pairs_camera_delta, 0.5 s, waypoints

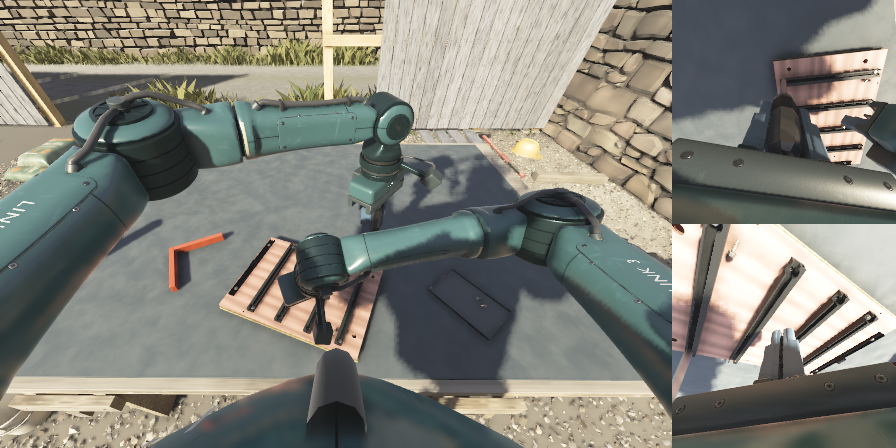R -55 138 512, -17 43 89, -91 28 -31, 2. L 73 2 504, 0 74 68, -64 52 -57, 30. Base. Head 0 43. Camera 511, 0 -73 -68

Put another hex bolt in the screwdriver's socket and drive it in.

R: position x=-8 y=+12 z=+34 rotation rx=+0.0 ry=-0.2 rz=+0.2 grip=-2 | L: position x=+0 y=+3 z=+3 grip=-30 | base forward=+0 left=+0 turn_left=+0.0 | head pan=-0.1 tilt=+0.0
